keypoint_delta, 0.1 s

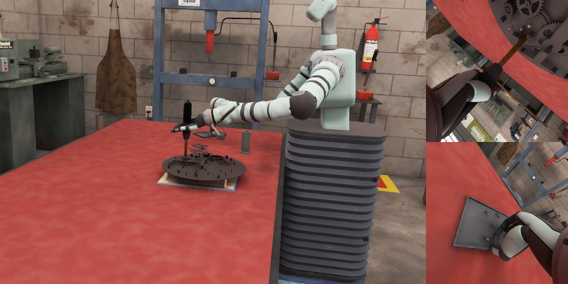R 23 501 2084, 0 100 0, -10 0 99, 0, tips 15 34 89, 16 45 91, 5 38 53. L -119 334 1467, -85 17 -49, 44 -25 -86, 0, tips 15 -58 96, 17 -62 105, 4 -31 101. Base. Camera 501, 1 25 97, 100 -5 0

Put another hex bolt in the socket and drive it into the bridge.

R499501500501500500501500500t500504498i500496498m500500499 L500504500500499500500499500t504478481i500509499m501505497
